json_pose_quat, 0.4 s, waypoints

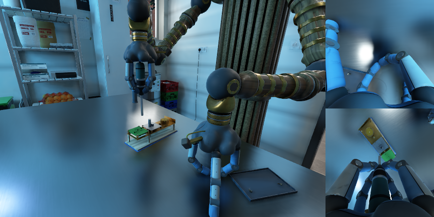R 649 -26 226, 0 1 -100, 96 27 1, 24, tips 0 -21 178, 20 1 178, -2 23 178, -23 -2 178. L 594 304 3, 0 0 -100, 63 -77 0, 0, tips 0 9 163, 136 0 166, 0 -10 164, -135 0 166. Base. Camera 945 519 345, -57 -76 -32, -80 60 1
{"right": {"position": [0.649, -0.026, 0.226], "rotation": [0.000, 0.602, 0.798, 0.003], "gripper": 0.024, "thumb": [0.000, -0.021, 0.178], "index": [0.020, 0.001, 0.178], "middle": [-0.002, 0.023, 0.178], "ring": [-0.023, -0.002, 0.178]}, "left": {"position": [0.594, 0.304, 0.003], "rotation": [0.000, 0.942, 0.337, -0.001], "gripper": 0.000, "thumb": [0.000, 0.009, 0.163], "index": [0.136, 0.000, 0.166], "middle": [0.000, -0.010, 0.164], "ring": [-0.135, 0.000, 0.166]}, "base": [0.000, 0.000, 0.000]}

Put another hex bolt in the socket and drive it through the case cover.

{"right": {"position": [0.644, -0.014, 0.225], "rotation": [-0.040, 0.633, 0.771, 0.052], "gripper": 0.010, "thumb": [0.000, 0.007, 0.159], "index": [-0.018, 0.001, 0.149], "middle": [0.000, -0.016, 0.149], "ring": [0.016, -0.001, 0.150]}, "left": {"position": [0.594, 0.305, 0.030], "thumb": [0.000, 0.007, 0.162], "index": [0.135, 0.000, 0.166], "middle": [0.000, -0.006, 0.161], "ring": [-0.134, 0.000, 0.167]}}
